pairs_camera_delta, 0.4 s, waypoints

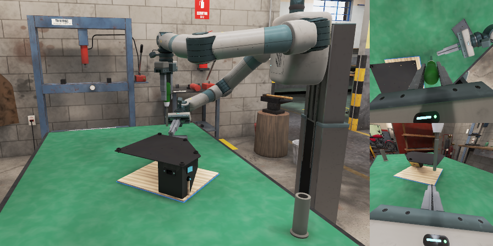R -67 49 1459, -22 53 -82, -96 3 28, 2. L -86 -121 1370, 0 97 24, 48 -21 85, 36. Base. Camera 486, 0 -97 -24

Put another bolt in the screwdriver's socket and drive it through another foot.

R: position x=-8 y=+0 z=-41 rotation rx=-6.8 ry=-2.5 rz=+6.9 grip=-2 | L: position x=+0 y=-2 z=-1 rotation rx=-0.4 ry=+0.0 rz=+0.1 grip=-10 | base forward=+0 left=+1 turn_left=+0.0
